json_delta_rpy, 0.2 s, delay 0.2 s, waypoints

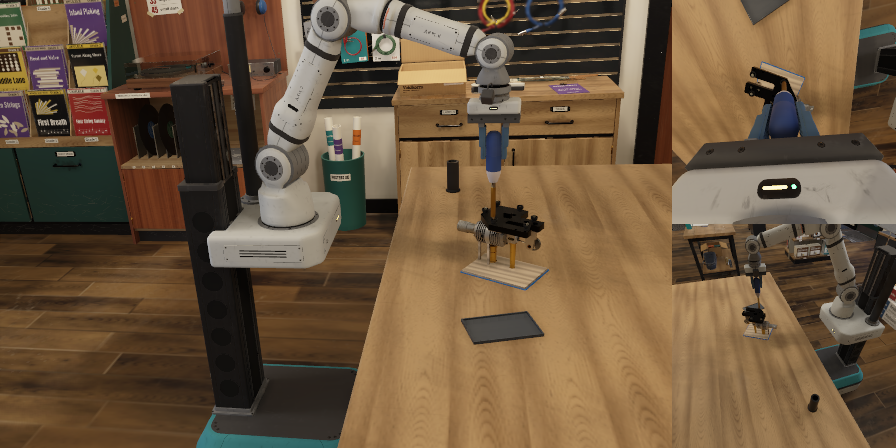R 591 -135 317, 1 -1 -100, -99 11 -1, 34. Base. Camera 529 -1617 758, -19 91 -38, 98 18 -7

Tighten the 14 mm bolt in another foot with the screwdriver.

{"arm": {"position": {"x": 0.0, "y": 0.0, "z": -2.0}, "rotation": {"roll": -0.1, "pitch": 0.0, "yaw": -0.4}, "grip": 0.00}, "base": {"forward": 0.0, "left": -0.1, "turn_left": 0.0}}
